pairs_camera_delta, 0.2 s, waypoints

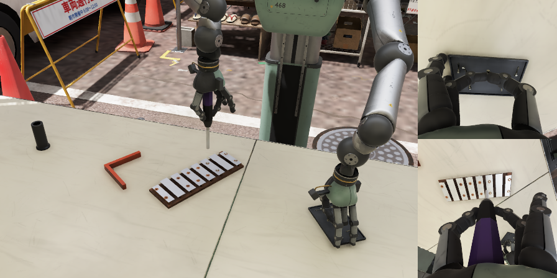R -1 -76 1172, 0 83 56, 77 -35 53, 22, tips 0 -22 144, 23 87 142, 0 18 145, -23 78 145. L 337 226 1084, -7 83 55, -26 -54 80, 0, tips 0 8 129, 23 -78 145, 0 -6 130, -23 -78 145. Base. Camera 808, 1 -83 -56

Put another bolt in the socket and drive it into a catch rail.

R: position x=-11 y=-5 z=+7 rotation rx=+0.0 ry=-1.2 rz=-0.9 grip=-15 thumb thumb_x=+0 thumb_y=+22 thumb_z=-9 index index_x=+0 index_y=+2 index_z=-2 middle middle_x=+0 middle_y=-35 middle_z=-20 ring ring_x=+0 ring_y=+0 ring_z=+0 | L: position x=-1 y=+9 z=+6 rotation rx=-0.1 ry=+0.3 rz=-0.2 thumb thumb_x=+0 thumb_y=-3 thumb_z=-2 index index_x=+0 index_y=+0 index_z=+0 middle middle_x=+0 middle_y=+6 middle_z=-4 ring ring_x=+0 ring_y=+0 ring_z=+0 | base forward=+0 left=+0 turn_left=+0.0
